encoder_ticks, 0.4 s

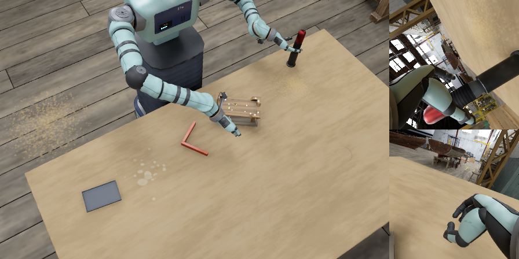R joints 94 37 -98 78 -141 32 -82, 647 0 123, 7 50 -86, 100 -3 6, 5, tips 15 27 90, 15 52 92, 5 36 62. L joints -12 47 5 130 -1 -76 17, 401 509 149, 23 92 -31, -97 23 -5, 81, tips 13 9 104, 18 -84 106, 3 -87 105. Torso joints 220. Base. Camera 1263 -579 1492, -44 27 -86, 51 86 0
3116,2471,930,2930,449,2415,1115,5,15,27,90,15,52,92,5,36,62,1909,2585,2105,3533,2031,1181,2236,81,13,9,104,18,-84,106,3,-87,105,220,0,0,2048

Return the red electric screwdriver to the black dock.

3115,2470,930,2929,449,2414,1115,5,15,28,90,15,52,91,5,37,62,1924,2555,2078,3585,2035,1110,2227,81,12,9,104,18,-87,105,3,-88,105,221,0,0,2048
